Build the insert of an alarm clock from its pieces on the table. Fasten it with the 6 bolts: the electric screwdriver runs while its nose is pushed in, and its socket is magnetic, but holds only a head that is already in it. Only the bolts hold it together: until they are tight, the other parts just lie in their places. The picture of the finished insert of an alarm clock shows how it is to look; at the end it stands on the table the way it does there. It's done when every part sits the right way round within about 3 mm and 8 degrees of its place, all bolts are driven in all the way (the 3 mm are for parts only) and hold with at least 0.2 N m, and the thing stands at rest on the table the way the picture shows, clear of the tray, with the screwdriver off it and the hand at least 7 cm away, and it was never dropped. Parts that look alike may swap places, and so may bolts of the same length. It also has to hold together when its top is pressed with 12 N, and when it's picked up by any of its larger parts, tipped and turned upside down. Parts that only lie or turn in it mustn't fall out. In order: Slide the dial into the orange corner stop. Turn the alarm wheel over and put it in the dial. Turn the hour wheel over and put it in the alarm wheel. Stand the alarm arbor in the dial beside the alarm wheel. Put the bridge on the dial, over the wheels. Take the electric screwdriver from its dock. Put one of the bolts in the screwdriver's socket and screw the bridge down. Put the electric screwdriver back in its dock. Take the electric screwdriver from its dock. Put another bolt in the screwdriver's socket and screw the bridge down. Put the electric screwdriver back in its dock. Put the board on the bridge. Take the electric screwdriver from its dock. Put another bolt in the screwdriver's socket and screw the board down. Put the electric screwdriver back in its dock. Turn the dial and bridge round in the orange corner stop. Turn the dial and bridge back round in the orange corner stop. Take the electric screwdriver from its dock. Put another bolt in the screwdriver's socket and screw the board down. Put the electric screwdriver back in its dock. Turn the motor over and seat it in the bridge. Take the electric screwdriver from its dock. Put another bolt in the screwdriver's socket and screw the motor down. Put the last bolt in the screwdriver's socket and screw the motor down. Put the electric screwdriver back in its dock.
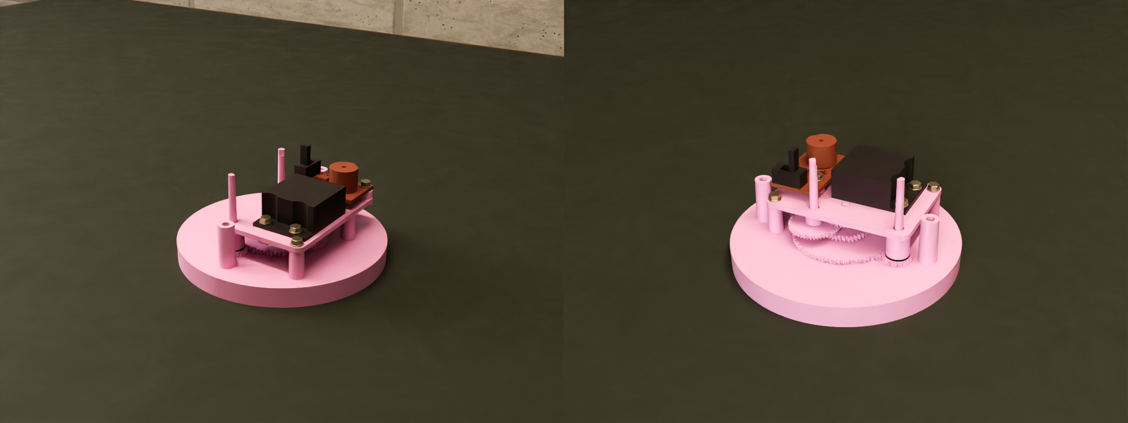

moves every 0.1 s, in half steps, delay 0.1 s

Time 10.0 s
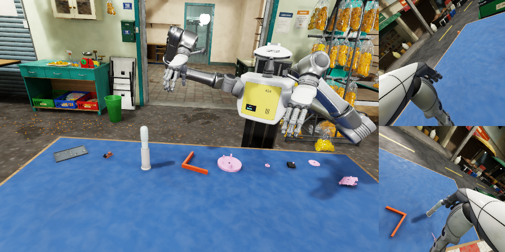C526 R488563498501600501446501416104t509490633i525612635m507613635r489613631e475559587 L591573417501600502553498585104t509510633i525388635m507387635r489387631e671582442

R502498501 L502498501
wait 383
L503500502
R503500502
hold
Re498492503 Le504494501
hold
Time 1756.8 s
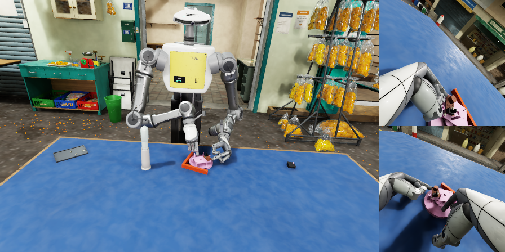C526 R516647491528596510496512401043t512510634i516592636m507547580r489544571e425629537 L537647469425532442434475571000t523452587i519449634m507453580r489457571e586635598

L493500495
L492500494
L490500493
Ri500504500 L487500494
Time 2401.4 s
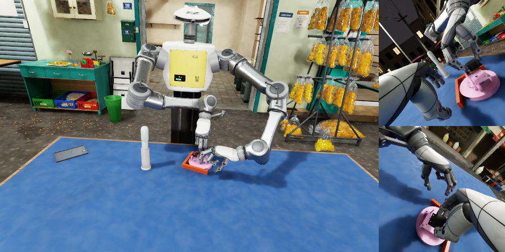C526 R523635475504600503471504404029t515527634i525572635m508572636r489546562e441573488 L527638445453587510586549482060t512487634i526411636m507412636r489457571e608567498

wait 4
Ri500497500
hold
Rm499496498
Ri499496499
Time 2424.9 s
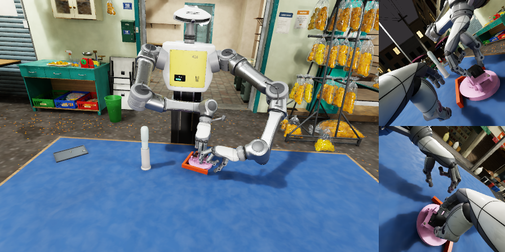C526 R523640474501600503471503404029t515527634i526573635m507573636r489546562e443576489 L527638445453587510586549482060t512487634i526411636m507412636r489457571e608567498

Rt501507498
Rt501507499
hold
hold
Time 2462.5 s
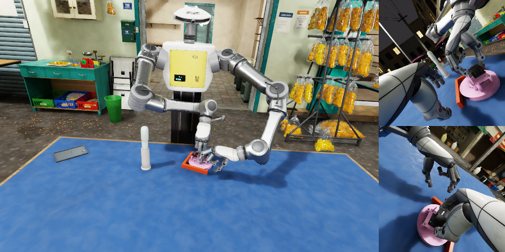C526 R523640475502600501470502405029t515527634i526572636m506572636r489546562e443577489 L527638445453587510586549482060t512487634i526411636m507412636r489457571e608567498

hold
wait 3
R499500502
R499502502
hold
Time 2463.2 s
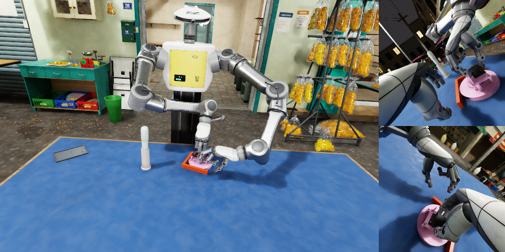C526 R523640475502600501470501405029t515527634i526572636m506572636r489546562e443577489 L527638445453587510586549482060t512487634i526411636m507412636r489457571e608567498

R498500503
R498500503
R497500500
hold
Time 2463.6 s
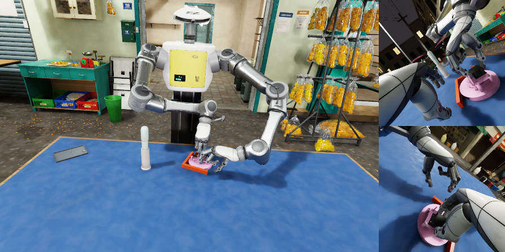C526 R523641475502600501470501405029t515527634i526572636m506572636r489546562e443577489 L527638445453587510586549482060t512487634i526411636m507412636r489457571e608567498

hold
R499498502
Rt501507498
hold
R499498502t501507499
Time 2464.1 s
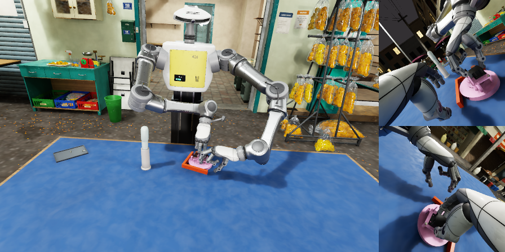C526 R523641474502600501470501405029t515527634i526572636m506572636r489546562e443577489 L527638445453587510586549482060t512487634i526411636m507412636r489457571e608567498

Rt501508499m500496499
Rt501508499
Rt501508498
Rt501508498
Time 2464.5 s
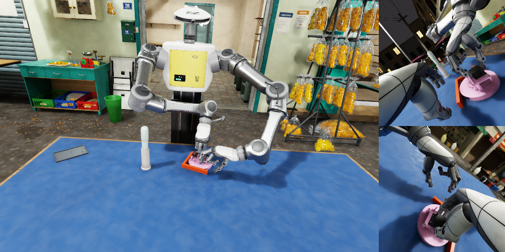C526 R523641474502600501470501405029t515527634i526572636m507572636r489546562e443577489 L527638445453587510586549482060t512487634i526411636m507412636r489457571e608567498

Rt501508498
Rt500507499
Rt500507499
Rt500507499
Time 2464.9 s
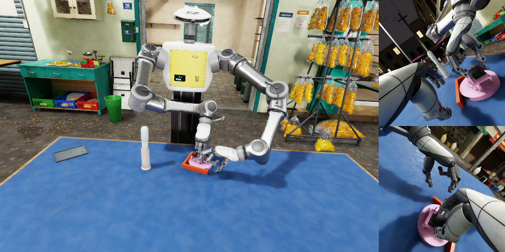C526 R523641474502600501470501405029t515527634i526572636m507572636r489546562e443577489 L527638445453587510586549482060t512487634i526411636m507412636r489457571e608567498

Rt501508498
Rt501508498
Rt501508498
Rt500507499
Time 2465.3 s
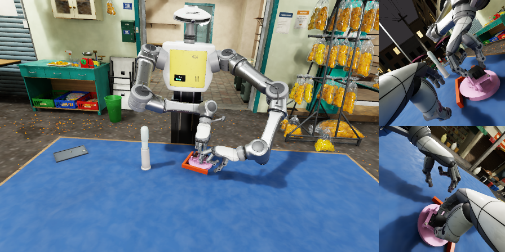C526 R523641474502600501470501405029t515527634i526572636m507572636r489546562e443577489 L527638445453587510586549482060t512487634i526411636m507412636r489457571e608567498

Rt500507499
Rt500507499m500496498
Rt501508498
Rt501508498
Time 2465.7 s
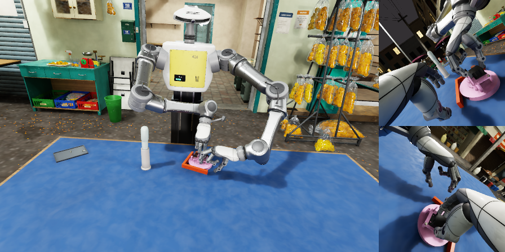C526 R523641474502600501470501405029t515527634i526572636m507572635r489546562e443577489 L527638445453587510586549482060t512487634i526411636m507412636r489457571e608567498

Rt501508499
Rt500507499
Rt500508499
Rt501508498
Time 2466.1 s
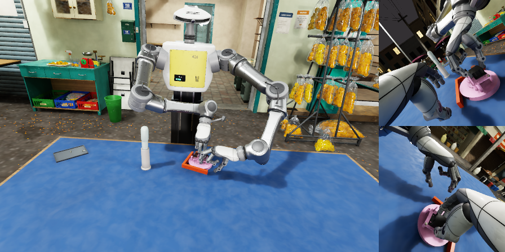C526 R523641474502600501470501405029t515527634i526572636m507572635r489546562e443577489 L527638445453587510586549482060t512487634i526411636m507412636r489457571e608567498

Rt501508498
Rt500508499
Rt500508499
Rt500508499
Rt501508498
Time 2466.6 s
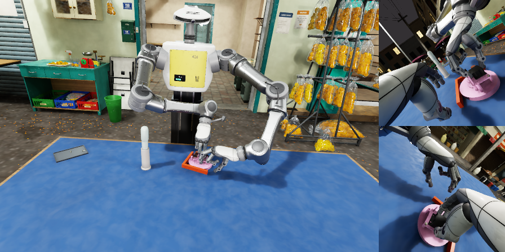C526 R523641474502600501470501405029t515527634i526572636m507572635r489546562e443577489 L527638445453587510586549482060t512487634i526411636m507412636r489457571e608567498

Rt501508498
Rt501508498
Rt500508499
Rt500508499
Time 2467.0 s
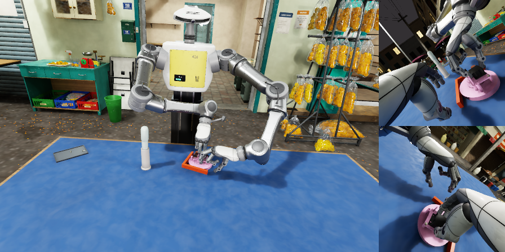C526 R523641474502600501470501405029t515527634i526572636m507572635r489546562e443577489 L527638445453587510586549482060t512487634i526411636m507412636r489457571e608567498

Rt500508499
Rt501508498m500497499
Rt501508498
Rt501508498
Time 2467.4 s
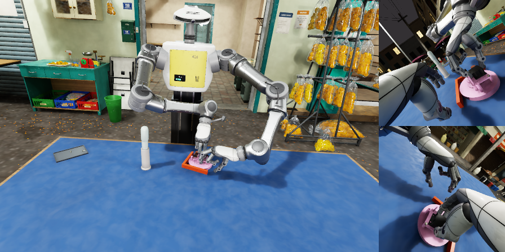C526 R523641474502600501470501405029t515527634i526572636m507572635r489546562e443577489 L527638445453587510586549482060t512487634i526411636m507412636r489457571e608567498

Rt500508498
Rt500508499
Rt500508499
Rt500508499
Rt501508498
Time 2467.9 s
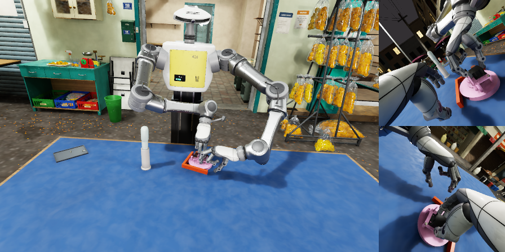C526 R523641474502600501470501405029t515527634i526572636m507572635r489546562e443577489 L527638445453587510586549482060t512487634i526411636m507412636r489457571e608567498

Rt501508498
Rt501508498
Rt501508498i499496499
Rt501508498
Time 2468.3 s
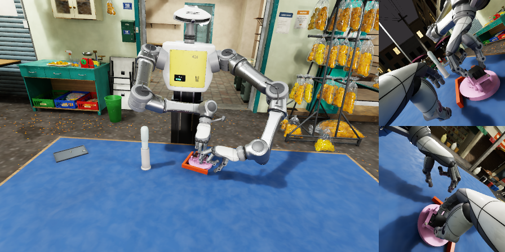C526 R523641474502600501470501405029t515527634i526572636m507572635r489546562e443577489 L527638445453587510586549482060t512487634i526411636m507412636r489457571e608567498

Rt501508499
Rt500508499
Rt500508499
Rt501508498
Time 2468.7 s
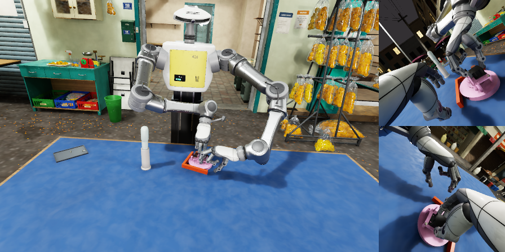C526 R523641474502600501470501405029t515527634i525572636m507572635r489546562e443577489 L527638445453587510586549482060t512487634i526411636m507412636r489457571e608567498

Rt501508498
Rt500508498
Rt500508498
Rt500508498
Rt500508499
Rt500508499
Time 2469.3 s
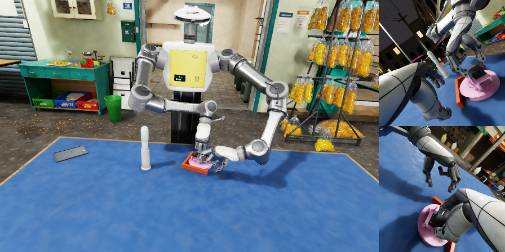C526 R523641474502600501470501405029t515527634i525572636m507572635r489546562e443577489 L527638445453587510586549482060t512487634i526411636m507412636r489457571e608567498

Rt500508499
Rt500508498
Rt500508498
Rt500508498
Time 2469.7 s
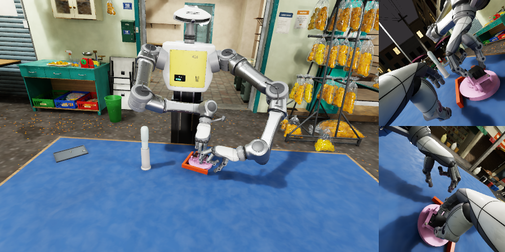C526 R523641474502600501470501405029t515527634i525572636m507572635r489546562e443577489 L527638445453587510586549482060t512487634i526411636m507412636r489457571e608567498

Rt500508498
Rt500508498
Rt500508498
Rt500508499
Rt500508499
Rt500508499
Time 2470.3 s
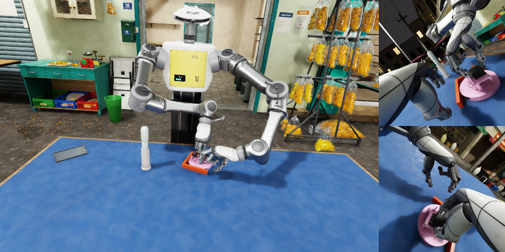C526 R523641474502600501470501405029t515527634i525572636m507572635r489546562e443577489 L527638445453587510586549482060t512487634i526411636m507412636r489457571e608567498

Rt500508498
Rt500508498
Rt500508498
Rt500508498
Rt500508498
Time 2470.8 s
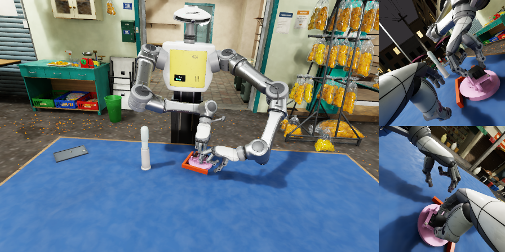C526 R523641474502600501470501405029t515527634i525572636m507572635r489546562e443577489 L527638445453587510586549482060t512487634i526411636m507412636r489457571e608567498

Rt500508498
Rt500508499
Rt500508499
Rt500508499
Rt500508498
Rt500508498
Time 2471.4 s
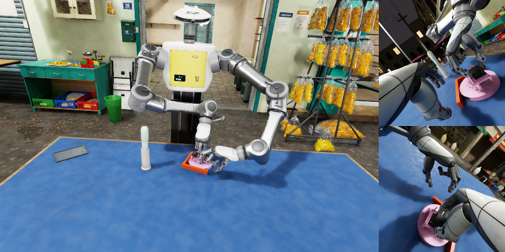C526 R523641474502600501470501405029t515527634i525572636m507572635r489546562e443577489 L527638445453587510586549482060t512487634i526411636m507412636r489457571e608567498

Rt500508498
Rt500508498
Rt500508498
Rt500508498
Rt500508499
Rt500508499
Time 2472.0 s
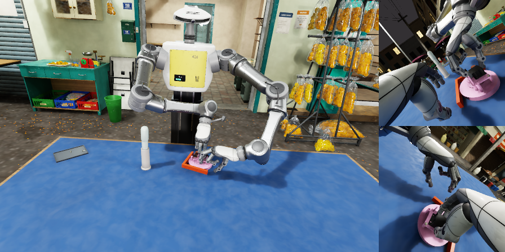C526 R523641474502600501470501405029t515527634i525572636m507572635r489546562e443577489 L527638445453587510586549482060t512487634i526411636m507412636r489457571e608567498

R499500502500500497500t500508499
R499502502t500508498
Rt500508498
R499500502t500508498
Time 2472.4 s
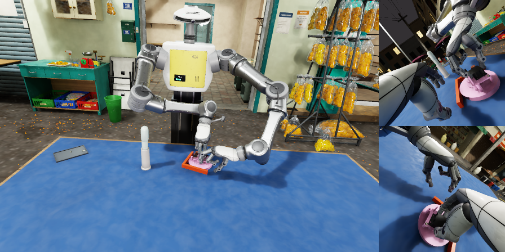C526 R523641474504600500470502405029t515527634i525572636m507572635r489546562e443577489 L527638445453587510586549482060t512487634i526411636m507412636r489457571e608567498

R499500502t500508498
R499500502t500508498
R498500503t500508498
R498500503t500508498
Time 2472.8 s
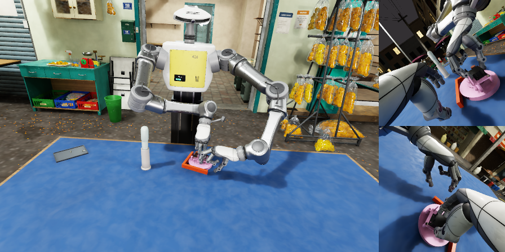C526 R523642474504600500470502405029t515527634i525572636m507572635r489546562e443578489 L527638445453587510586549482060t512487634i526411636m507412636r489457571e608567498

R499500502t500508499
Rt500508499
Rt500508499
Rt500508498
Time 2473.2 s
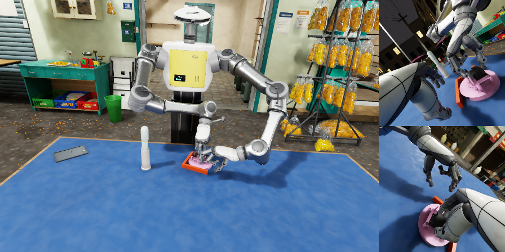C526 R523642474504600500470502405029t515527634i525572636m507572635r489546562e443578490 L527638445453587510586549482060t512487634i526411636m507412636r489457571e608567498

Rt499508498
Rt499508498
Rt499508498
Rt499508498
Rt499508498
Rt499508499
